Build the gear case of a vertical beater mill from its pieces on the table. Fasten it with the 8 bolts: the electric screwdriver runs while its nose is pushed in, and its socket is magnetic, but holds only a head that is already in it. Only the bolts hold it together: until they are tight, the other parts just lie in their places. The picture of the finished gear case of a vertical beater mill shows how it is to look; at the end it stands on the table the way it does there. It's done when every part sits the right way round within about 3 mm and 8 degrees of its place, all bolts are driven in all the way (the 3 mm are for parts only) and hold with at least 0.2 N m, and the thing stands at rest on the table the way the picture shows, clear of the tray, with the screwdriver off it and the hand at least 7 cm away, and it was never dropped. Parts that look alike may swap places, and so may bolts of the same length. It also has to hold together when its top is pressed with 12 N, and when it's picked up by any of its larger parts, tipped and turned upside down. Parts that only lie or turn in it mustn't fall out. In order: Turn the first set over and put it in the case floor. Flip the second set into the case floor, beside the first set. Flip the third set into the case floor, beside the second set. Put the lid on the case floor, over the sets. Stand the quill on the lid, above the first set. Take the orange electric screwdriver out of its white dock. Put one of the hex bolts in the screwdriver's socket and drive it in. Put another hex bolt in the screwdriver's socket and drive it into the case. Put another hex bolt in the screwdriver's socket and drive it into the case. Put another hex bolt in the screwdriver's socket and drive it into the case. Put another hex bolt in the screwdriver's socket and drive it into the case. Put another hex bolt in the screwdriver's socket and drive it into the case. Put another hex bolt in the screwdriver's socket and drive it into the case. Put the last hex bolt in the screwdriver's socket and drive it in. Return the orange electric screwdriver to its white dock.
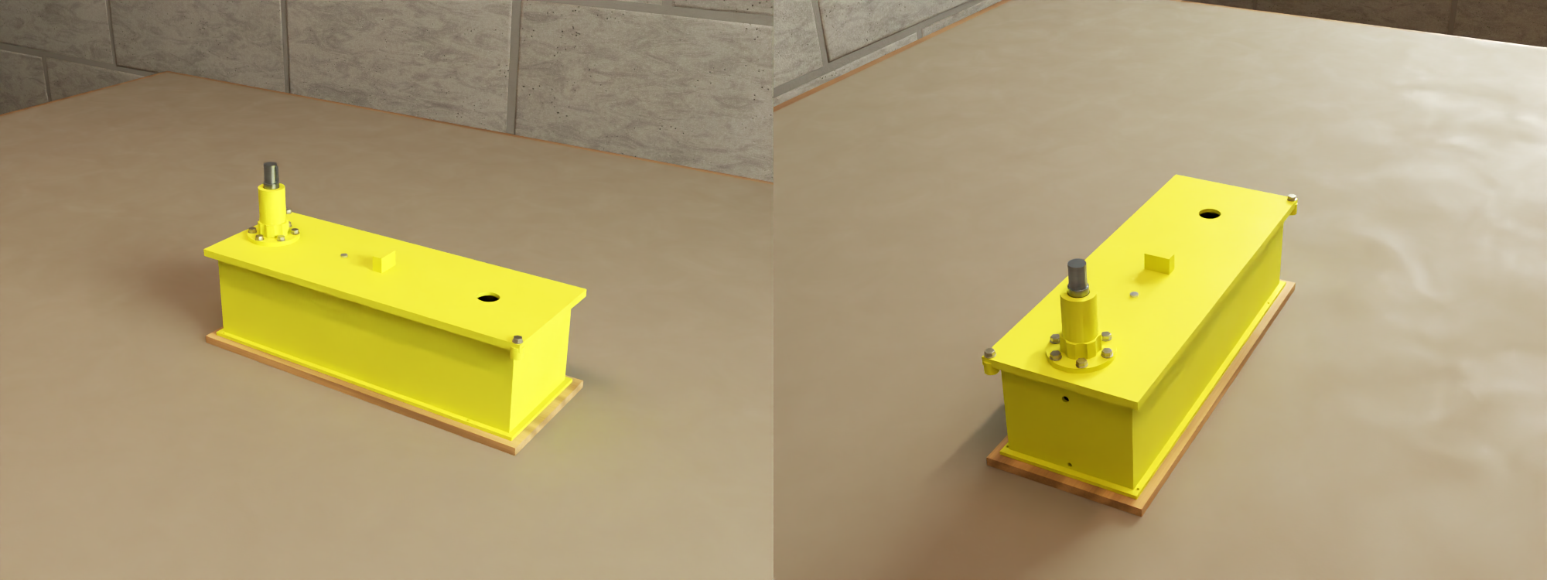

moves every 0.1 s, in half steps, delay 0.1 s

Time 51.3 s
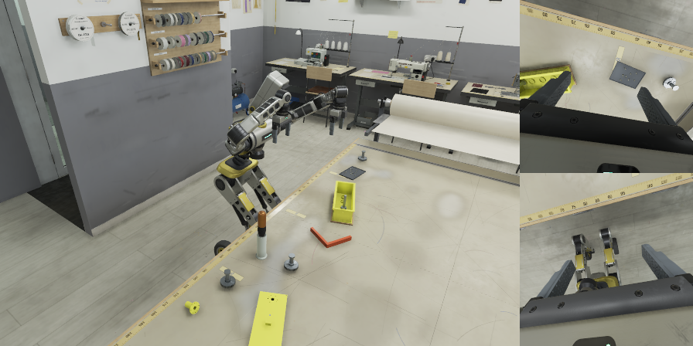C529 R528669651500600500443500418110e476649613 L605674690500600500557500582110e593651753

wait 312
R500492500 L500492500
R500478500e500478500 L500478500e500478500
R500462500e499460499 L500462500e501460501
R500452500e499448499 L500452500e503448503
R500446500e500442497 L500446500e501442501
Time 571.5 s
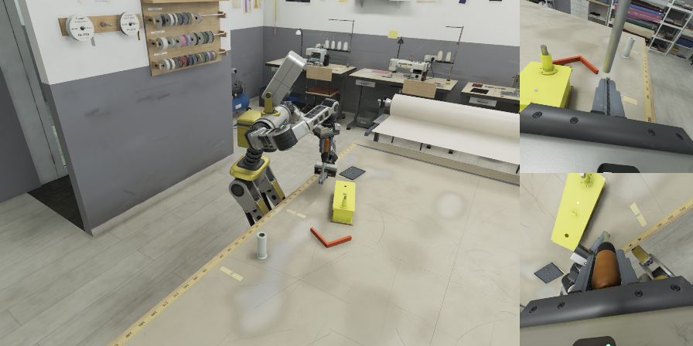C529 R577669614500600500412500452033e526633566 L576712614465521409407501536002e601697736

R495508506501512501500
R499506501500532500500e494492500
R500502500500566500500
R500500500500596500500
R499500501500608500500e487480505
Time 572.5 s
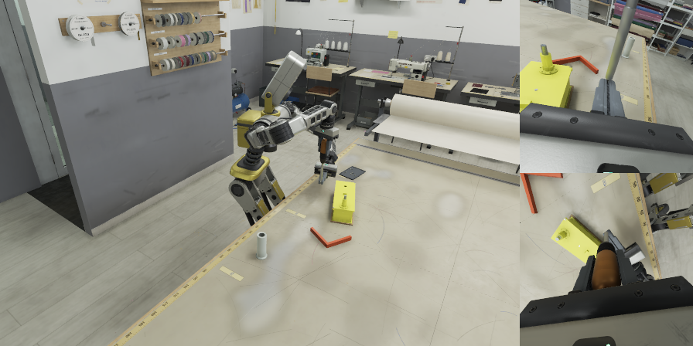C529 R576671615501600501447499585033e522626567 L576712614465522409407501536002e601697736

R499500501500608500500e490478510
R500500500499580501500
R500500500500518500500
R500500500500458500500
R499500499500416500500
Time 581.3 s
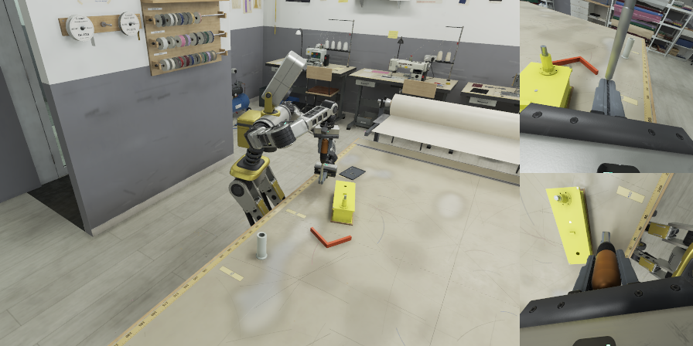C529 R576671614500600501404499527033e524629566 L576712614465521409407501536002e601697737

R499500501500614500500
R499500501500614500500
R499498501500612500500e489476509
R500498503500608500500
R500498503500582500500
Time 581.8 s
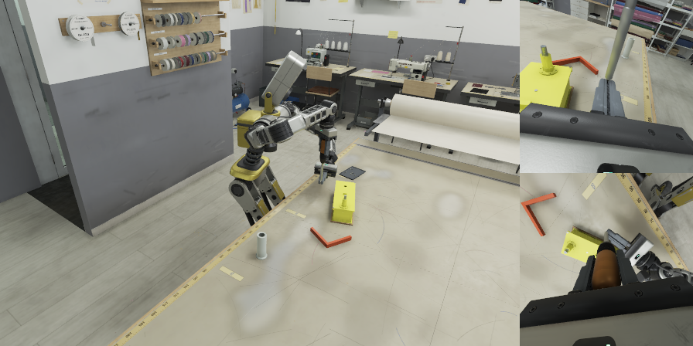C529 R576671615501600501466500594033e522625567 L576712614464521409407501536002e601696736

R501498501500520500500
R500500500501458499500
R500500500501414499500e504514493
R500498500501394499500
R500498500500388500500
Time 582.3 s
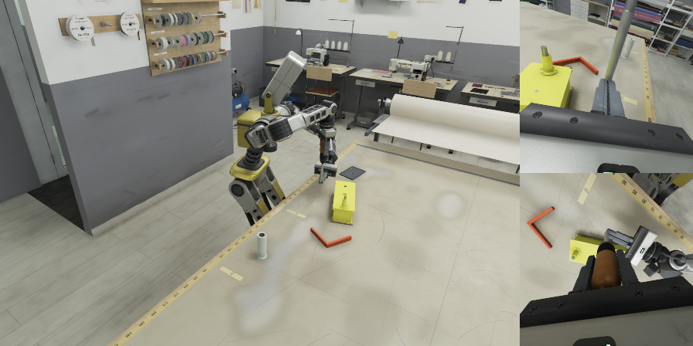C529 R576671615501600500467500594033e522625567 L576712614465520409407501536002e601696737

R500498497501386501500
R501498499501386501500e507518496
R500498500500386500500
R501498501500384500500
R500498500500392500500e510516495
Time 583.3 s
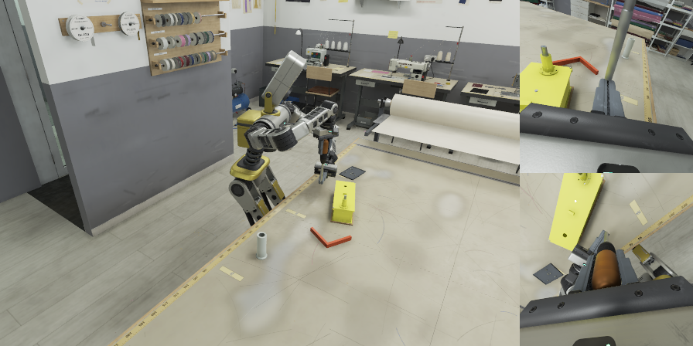C529 R576671614499600501412500453033e526634565 L576712614465521409407501536001e601696736

hold
hold
R500498500
hold
hold
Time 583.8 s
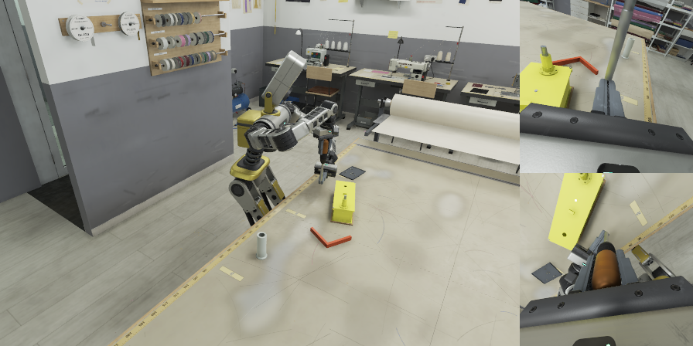C529 R576671614499600501412500452033e526634565 L576712614464521409407501536001e601696736

hold
hold
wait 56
L500500500500500500515
L501500501500500500506
L502500504
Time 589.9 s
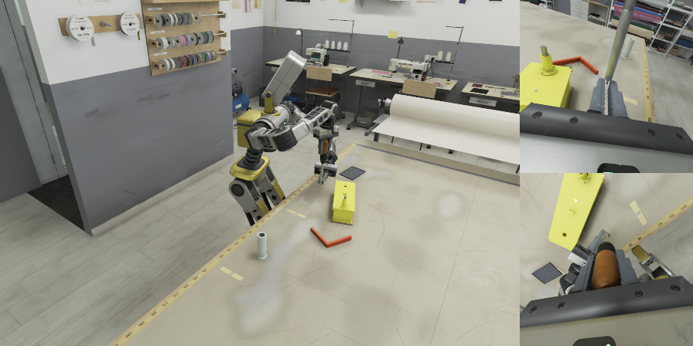C529 R576671614499600501412500452033e526634565 L576712614464520409407501536011e601696737

R503494497 L508500515501500499500
R510488493499500499500 L514498529503502497500
R525490477496500499500 L524496547505502491500
R541498459493500499500 L534496560509502484500
R558512445491500497500e516502507 L547498572515506476500
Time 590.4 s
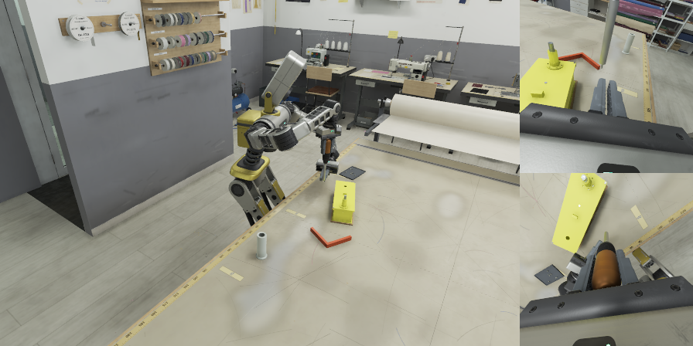C529 R582670609500600498412499452033e528634566 L581711624465527410407506537005e602692746

R567522434487500496500 L556500578522510468500
R565528437487500496500 L561502585523512464500
R555532447487500496500 L563506587524512462504
R537536466490500496500 L565508589524514462500
R521536484490500496500 L566510587527518462500
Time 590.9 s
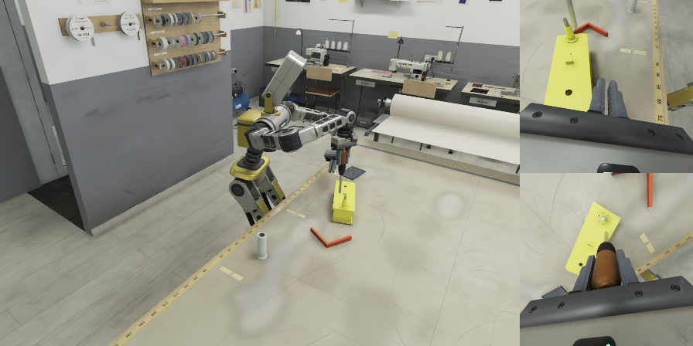C529 R596677596502599488412497452033e532636568 L596712645469553421415523548009e603680758

R508530494 L566516590527520465500
R503520497496500499500 L565520589527520465500
R499510499 L562528589529522467500
L561536587529522469500e496474519
Re499496501 L563536587530524471500
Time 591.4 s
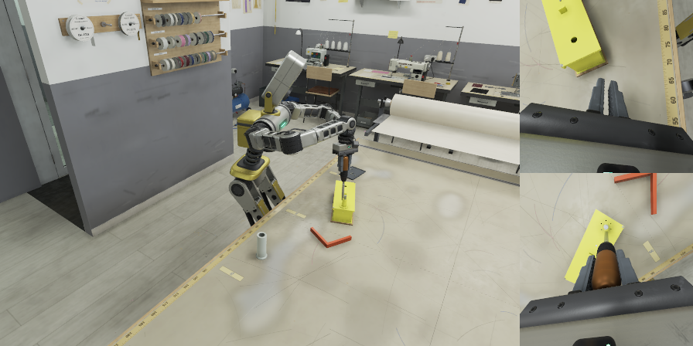C529 R598683594504599484412496452033e534639567 L613718669478579443436532569009e601671768

L562534589530526471500
L562534589530526474500
L563536590532526475500
R500500500 L565532591533528476500
L561532593532528478500
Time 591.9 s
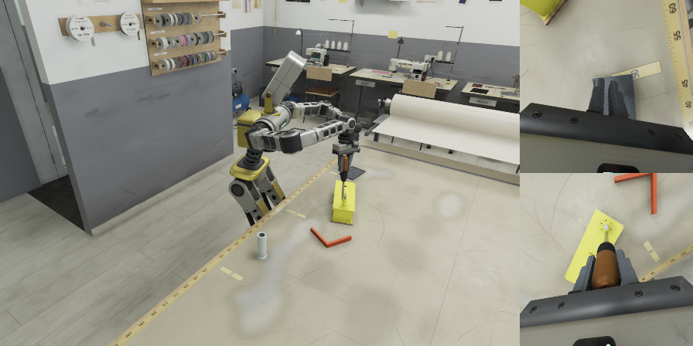C529 R598683594504599484412496452033e533638567 L630727693489595472462522590009e600667771

L558534587531526482500
L550534578528524485500
L539534558522518488500
L527534539517512491500
L515528517
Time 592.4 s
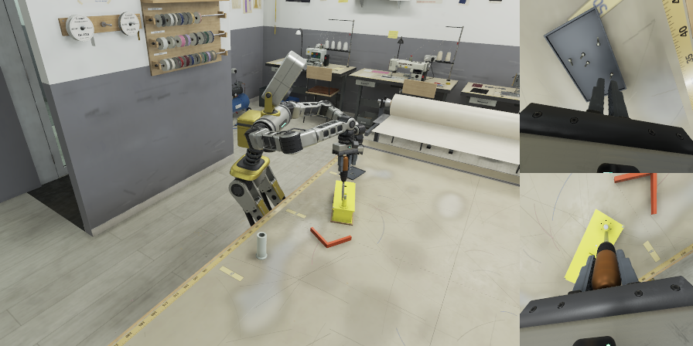C529 R598683594504599484412496452033e533638567 L643737714500600499485501599009e600667771

L504520504
hold
hold
hold
L500500500
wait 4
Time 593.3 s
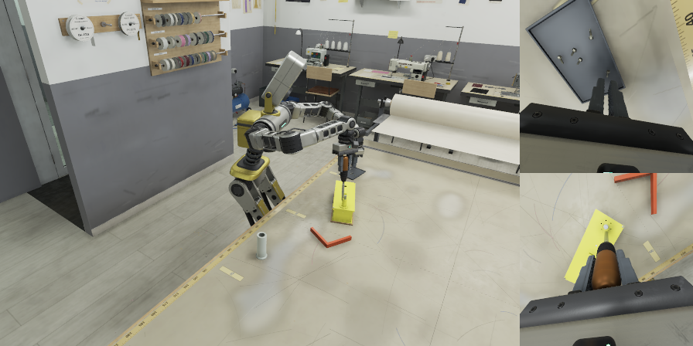C529 R598683594504599484412496452033e533638567 L644740715501600500485500599009e600668770

hold
hold
hold
hold
hold
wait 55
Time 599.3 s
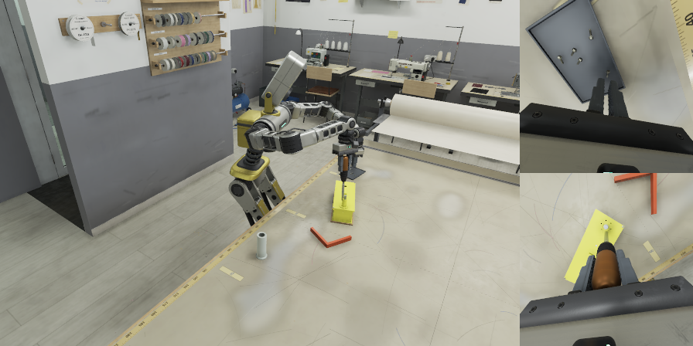C529 R598683594504599484412496452033e533638567 L644740715501600500485500599009e600668770

hold
hold
hold
hold
hold
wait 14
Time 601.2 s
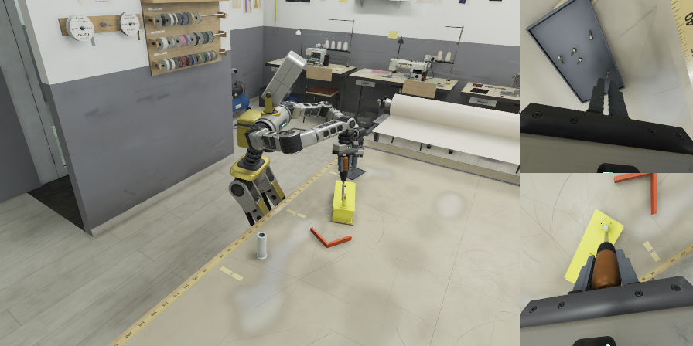C529 R598683594504599484412496452033e533638567 L644740715501600500485500599009e600668770

hold
hold
hold
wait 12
L500502500
R500502500 L500508500
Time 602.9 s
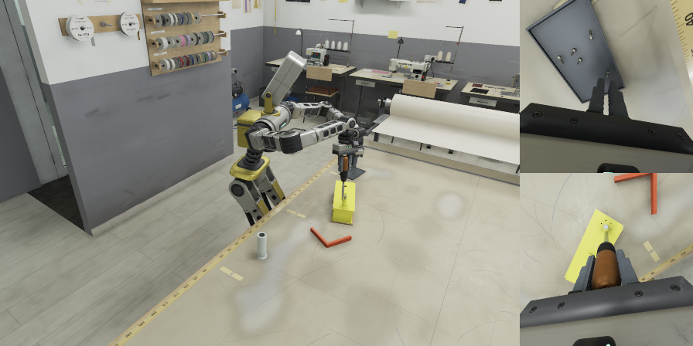C529 R598683594504599484412496452033e533638567 L644740715501600500485500599009e600668770

R501504499 L499514499500496500500
R501508499 L499518499500494500500
R501508499 L497518500500494500500
R501506499 L499516501
R500504500 L499512501
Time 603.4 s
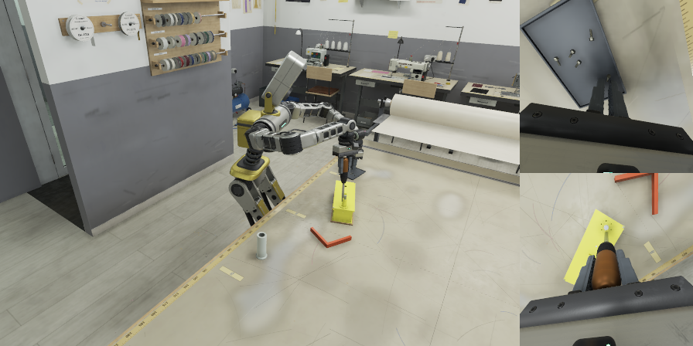C529 R598685594504599484412496452033e533639567 L644744715500600500482500598009e600670770

R499502501 L500510500
R497502503 L500506500500500500503
R500502503500500500500 L500504500500500500503
R500502503 L500502500500500500488
R500502500504500501500
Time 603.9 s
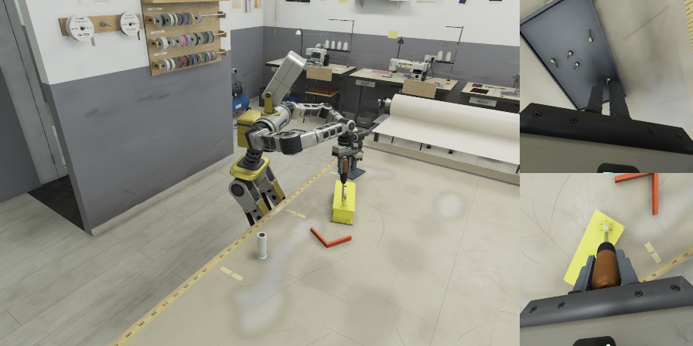C529 R598686594504598483412496452033e533639567 L644746715501600500482500598012e600670769

R500502494507500501500 L500502500500500500500
R502500486511500502500
R504498481513500504500
R505498480516500504500
R505500480516500504500
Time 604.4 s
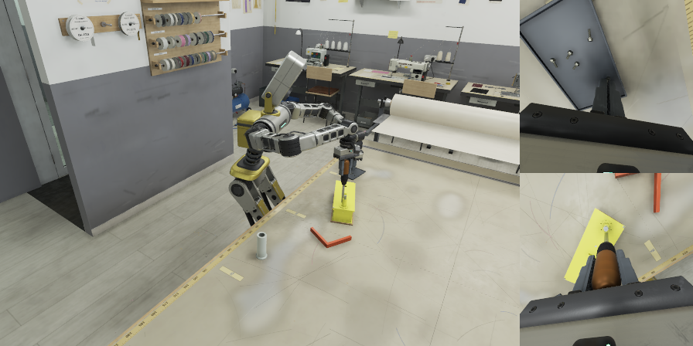C529 R598686591502600492412498452033e532641566 L644746715500600500482500598002e600670769

R505500483511500502500
R505498489506500503500
hold
R501498499500500500500
hold
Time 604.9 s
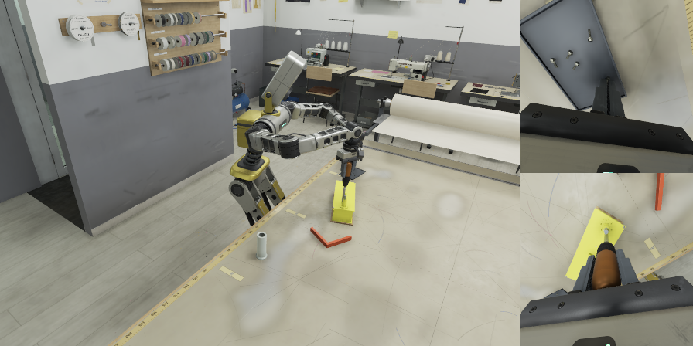C529 R600687588500600500412500452033e532643565 L644746715500600500482500598002e600670769

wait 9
R500500500 L500498500
R500502500 L499492499
R500504500 L495480490497498500500
R499508499 L487468476492494503500
R499512499 L473462458485488508500
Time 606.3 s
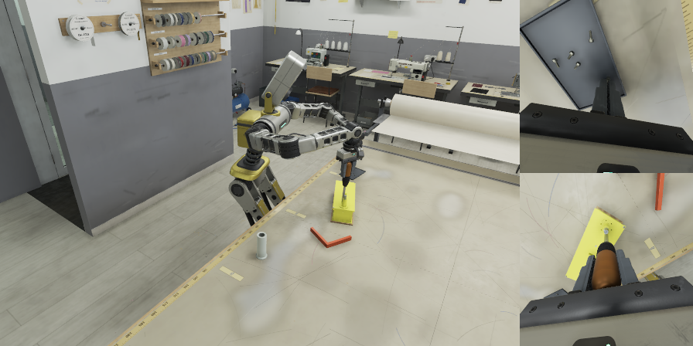C529 R599687588500600500412500452033e532643565 L643743714500600498480502598002e600669770

R501514499 L459458442479482511500
R501512499 L450458428475478515500e500490503
R501512499 L445460418472476518500
L444462414469476521500
L441460414469476521500
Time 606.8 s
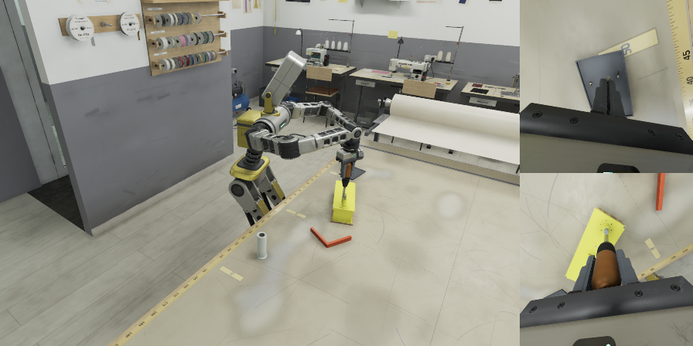C529 R599688588500600500412500452033e532643565 L632733698492597479464517592002e600668771

L442458415471476522500
L441460417471476525500
R501512499 L444462417470478526500
L444460417472480526500
L442462415474480528500e508510483
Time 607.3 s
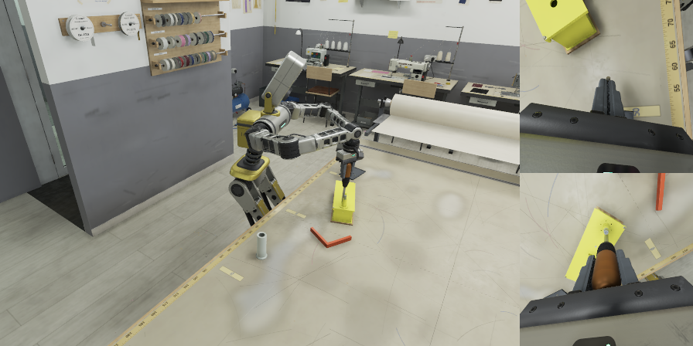C529 R599688588500600500412500452033e532644565 L616722675481585450440530574002e600671769

R501512499 L442466415473480529500
L442472415474482530500
L442480413474484530500
R501512499 L441486411475484532500
L439490413474484533500
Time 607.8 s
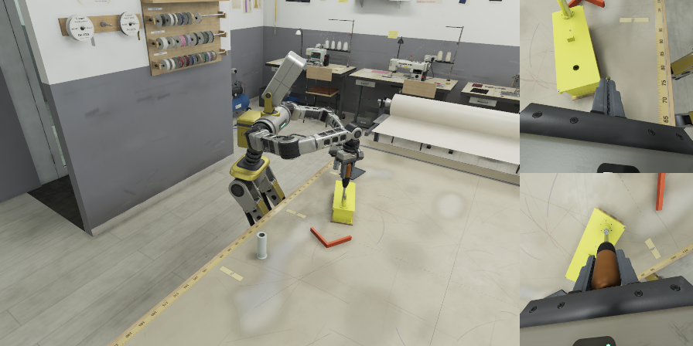C529 R600688588500600500412500452033e532644565 L601714652471563428421527555002e603676762

L439494415476486535500e503542453
R501512499 L439496415476488535500
L442498415477490533500
R501512499 L448502421480492530500
L460506432484494523500
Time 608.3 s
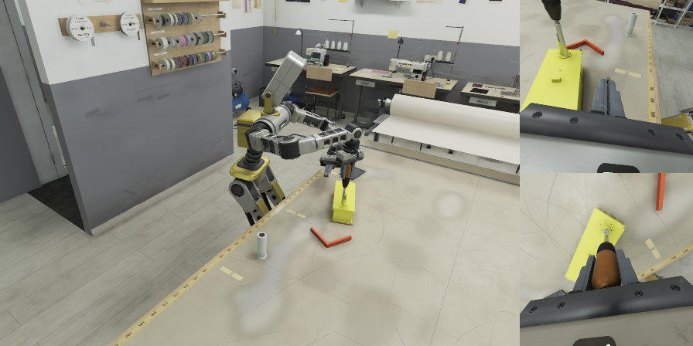C529 R600688588500600500412499452033e532644565 L584711628465534413409510540002e603689748

L469506446488496516500
L479504461493498510500
L489502476
L497502486
hold
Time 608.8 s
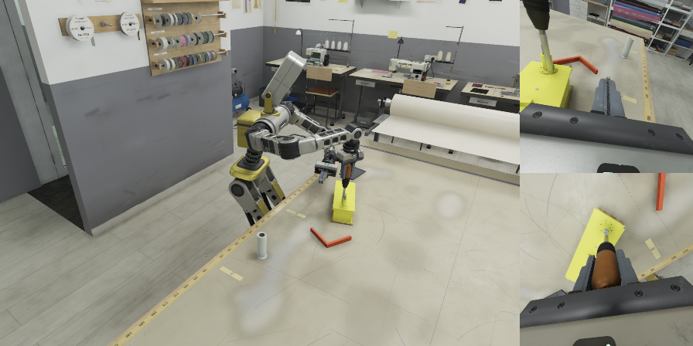C529 R600689588499600500412499452033e532644565 L576712615464520409407501537002e600698737

hold
hold
hold
R501510499
hold
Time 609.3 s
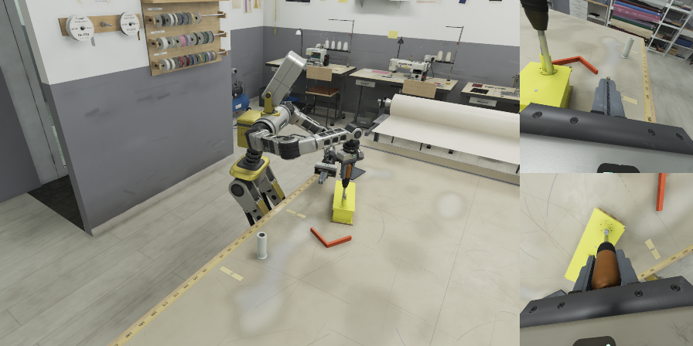C529 R600689588500600500413499451033e532644565 L576712614464521409407501537002e600698737

hold
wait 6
R501508499
R501504499
R500492500
R500480500
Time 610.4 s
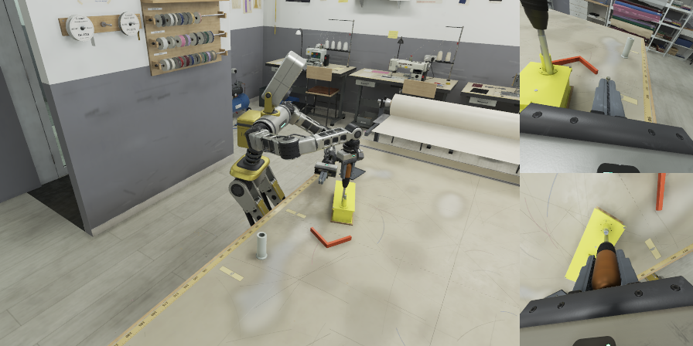C529 R600688588499600500412499452033e532644565 L576712614464521409407501537002e600698737

R497462506
R493438516
R478434532
R462436544e486466503
R448444552
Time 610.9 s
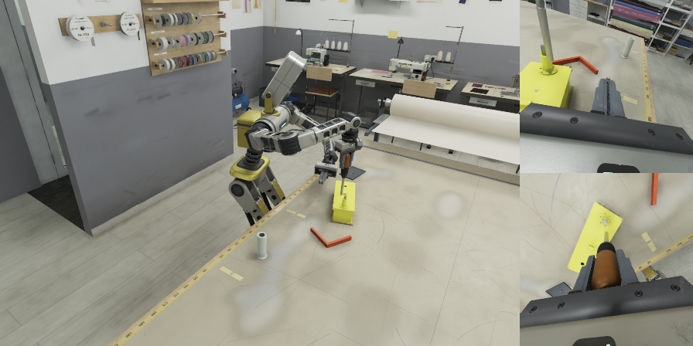C529 R596676593500600499412500452033e532639566 L577712614464521409407501537002e600698737

R440454564
R438470568
R441484565
R455494551
R470500535501500501500e494490500
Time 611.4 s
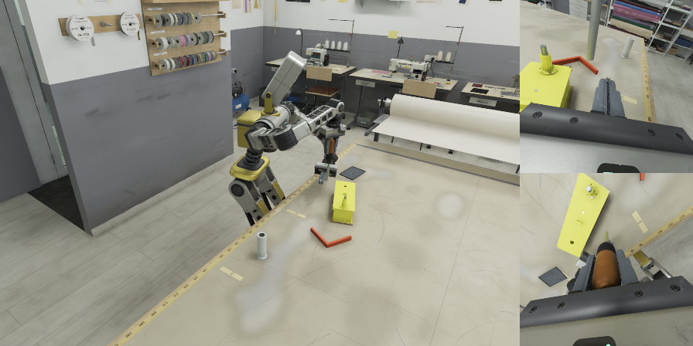C529 R580667610500600499412500452033e527633566 L576712614464521409407501537002e600698737

R484500517 L500500500
hold
R499500501
hold
hold
R500498500
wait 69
R499500501
R497502506
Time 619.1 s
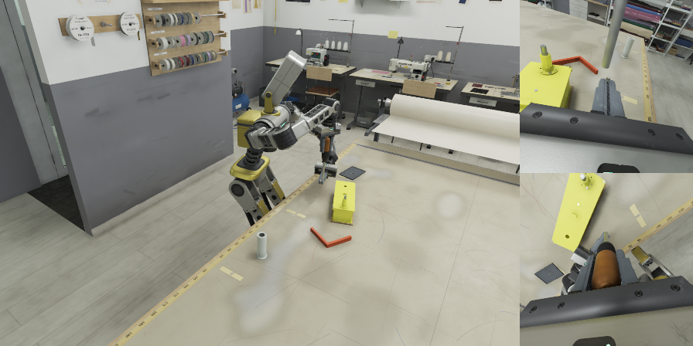C529 R578668612500600500412500452033e526632566 L576712614464521409407501537002e600698737

R496506510
R495510511
R495510509501502501500
R497508506501506501500
R499506501500528500500
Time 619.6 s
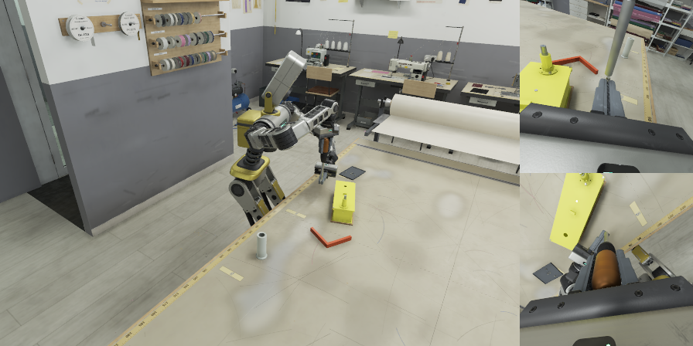C529 R577670614499600500412499452033e527633566 L576712614464521409407501537002e600698737

R500502500499558499500
R500500500500584500500e489484503 L500498500
R499500501500598500500
R499498501500606500500
R499498501501608499500
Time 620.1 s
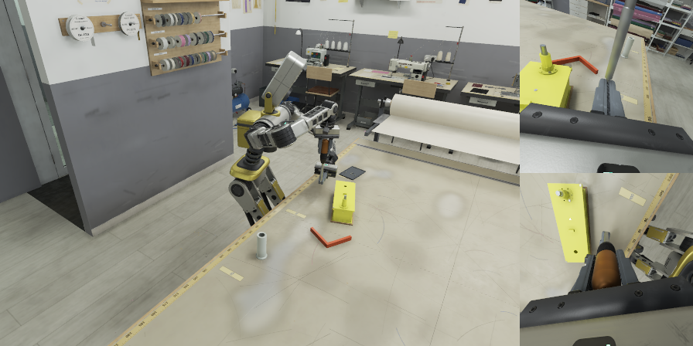C529 R576671615500600500402500518033e525630566 L576712614464521409407501537002e600698737

R499500501501606499500e487478505
R499500501500606500500
R499498501500608500500
R499498501500606500500
R499498501500592500500e490480507
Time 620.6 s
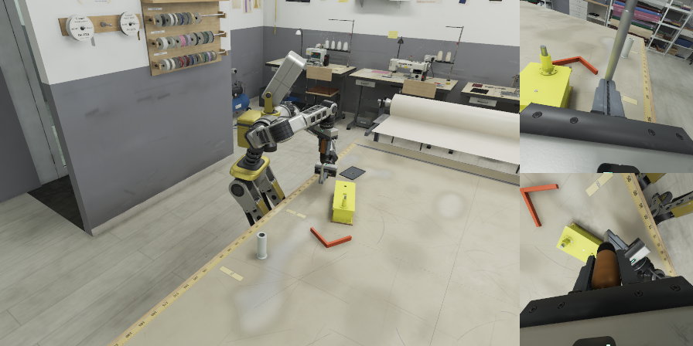C529 R576671615501600500462500593033e522625568 L576712614464521409407501537001e600698737

R500498503500572500500
R500498500501522501500
R500500500501458501500
R500500500501414501500
R500500500501398501500e507516493
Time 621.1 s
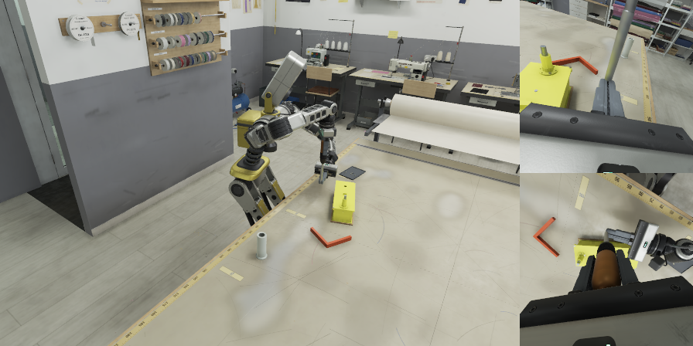C529 R576671616501600500486500599033e522624568 L576712614464521409407501537001e600698737

R499498499501394501500
R499498499501394501500
R500500500501392501500
R500500500501392501500e508516497
R500500500501392501500
